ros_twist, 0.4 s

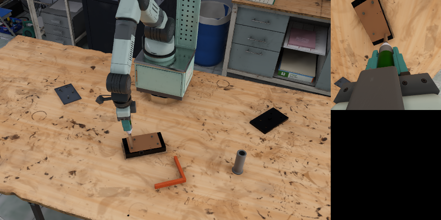R 480 -5 201, -12 4 -99, 93 35 -10, 33. Camera 1398 423 1161, -72 -21 -66, -30 95 3

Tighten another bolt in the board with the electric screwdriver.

twist: {linear: {x: 0.012, y: -0.008, z: -0.016}, angular: {x: 0.02, y: 0.07, z: 0.00}}
gripper: {position: 0.000}
